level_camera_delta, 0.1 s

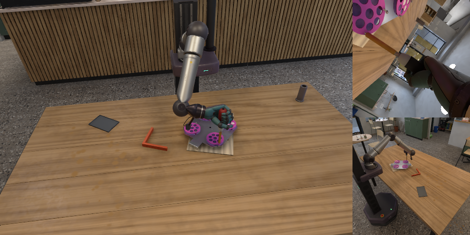R 215 694 796, 70 17 -69, 69 8 72, 0, tips 35 60 104, 20 34 72, 6 33 71, -9 30 66, -22 30 63. Base. Camera 877, -3 62 78, 100 4 0

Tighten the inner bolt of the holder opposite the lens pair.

R500503500499500500500t499503499i501511484m500511488r500511487l501510485
